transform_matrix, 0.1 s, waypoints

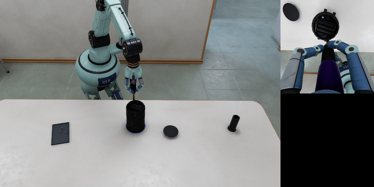R 489 -54 258, 1 2 -100, -88 -48 -2, 22, tips 0 -17 145, 20 -2 144, -5 20 144. Base. Camera 1341 -573 1109, -62 41 -66, 54 84 1
matrix: 0.479 -0.878 0.010 0.489 -0.878 -0.479 0.015 -0.054 -0.009 -0.016 -1.000 0.258; gripper: 0.022; thumb: 0.000 -0.017 0.145; index: 0.020 -0.002 0.144; middle: -0.005 0.020 0.144
base: 0.000 0.000 0.000

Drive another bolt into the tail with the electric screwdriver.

matrix: 0.470 -0.883 -0.003 0.490 -0.883 -0.470 0.005 -0.056 -0.006 0.000 -1.000 0.244; gripper: 0.000; thumb: 0.000 -0.011 0.142; index: 0.012 -0.005 0.140; middle: 0.001 0.014 0.140
